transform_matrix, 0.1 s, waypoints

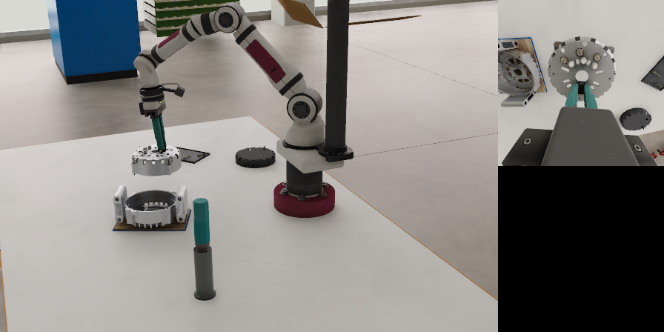R 332 -265 903, -9 6 -99, -52 -85 0, 11. Camera 748 1583 1561, -32 -87 -36, -93 36 -2
matrix: 0.849 -0.521 -0.091 0.332 -0.518 -0.854 0.058 -0.265 -0.108 -0.002 -0.994 0.903; gripper: 0.011

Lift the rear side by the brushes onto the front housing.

matrix: 0.935 -0.340 -0.095 0.336 -0.338 -0.940 0.041 -0.240 -0.103 -0.006 -0.995 0.915; gripper: 0.006
